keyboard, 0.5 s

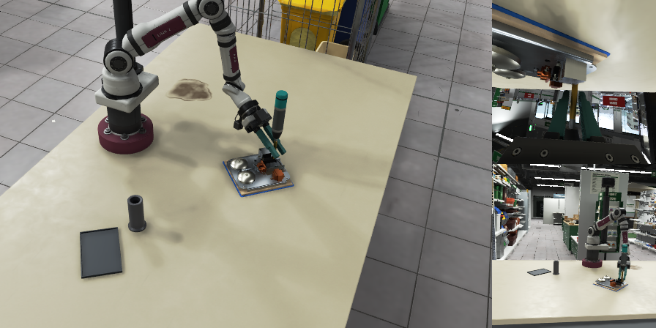R 167 1001 1259, 59 50 -63, 73 0 68, 18. Camera 1820, 4 64 77, 100 -7 0

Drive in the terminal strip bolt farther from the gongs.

> e1 x2
